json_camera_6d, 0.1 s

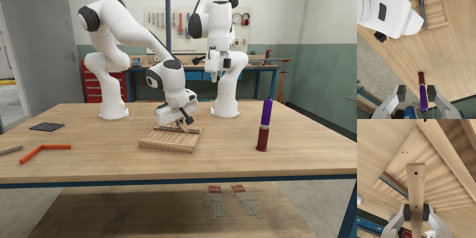R 2 16 955, 9 79 60, -84 38 -38, 18. L 158 -169 870, 0 94 34, 47 -30 83, 35. Camera 1186, 0 -94 -33
{"right": {"position": [0.002, 0.016, 0.955], "rotation": [0.531, 0.473, -0.703, -0.843, 0.383, -0.378], "gripper": 0.018}, "left": {"position": [0.158, -0.169, 0.870], "rotation": [-0.885, -0.157, 0.438, 0.465, -0.297, 0.834], "gripper": 0.035}}

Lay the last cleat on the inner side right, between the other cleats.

{"right": {"position": [0.004, 0.022, 0.955], "rotation": [0.645, 0.380, -0.663, -0.761, 0.399, -0.511], "gripper": 0.000}, "left": {"position": [0.158, -0.169, 0.870], "rotation": [-0.885, -0.157, 0.438, 0.465, -0.296, 0.834], "gripper": 0.035}}
